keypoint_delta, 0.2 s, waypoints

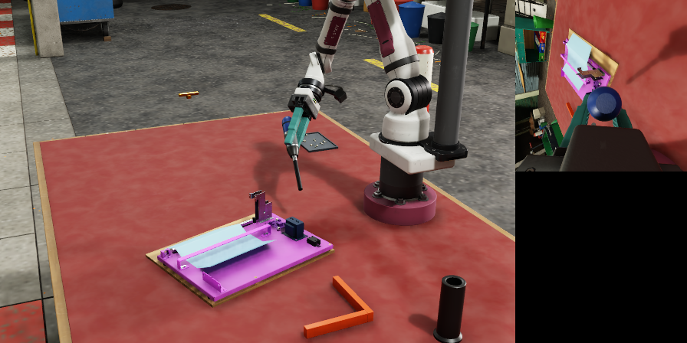R 75 544 1472, -33 66 -68, 38 75 54, 29. Camera 1456, -1 38 92, 100 2 0

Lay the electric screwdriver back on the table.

R514513520490516523475472483
